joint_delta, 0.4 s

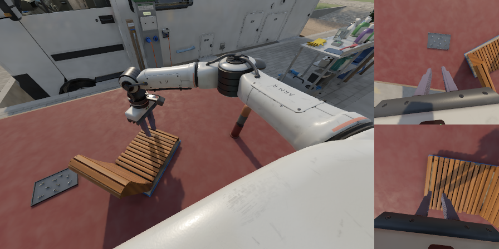R joints 86 9 -97 66 -90 81 -164, 534 -29 73, 0 0 -100, -66 75 0, 32. L joints 139 73 -124 112 -73 97 56, 379 373 259, 0 0 -100, 34 -94 0, 32. Torso joints 337. Base. Head -25 50. Camera 140 -33 542, 58 -27 -77, -42 -91 0

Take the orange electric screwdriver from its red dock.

R504515501520501502548500 L500500500500500500500501 B500500500
